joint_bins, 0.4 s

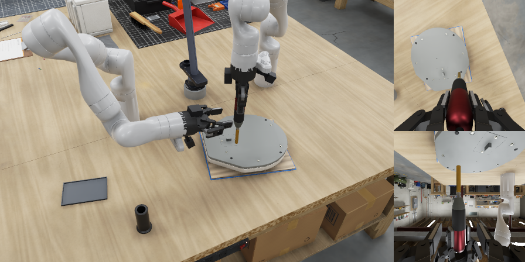R joints -39 51 -37 116 -62 61 -30, 449 -123 1004, 1 98 -17, -100 1 0, 62. L joints 48 34 5 63 -3 82 -105, 451 -60 1041, 1 0 -100, 88 -48 1, 34. Camera 1199 -571 1741, -67 32 -67, 44 90 0

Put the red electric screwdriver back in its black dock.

139 134 121 130 117 114 135 186 128 128 128 128 128 128 128 59
